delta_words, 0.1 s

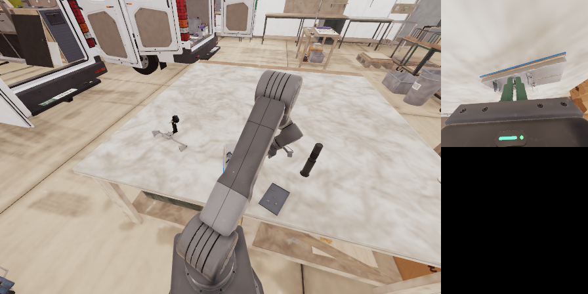R 204 663 647, -55 81 20, -34 -1 -94, 6. Base. Camera 736, 0 68 73, 100 0 0

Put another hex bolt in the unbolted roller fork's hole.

R left 11 down 2 away 17 tipaway 2 ccw 9 tipleft 8 close 3 B500500500
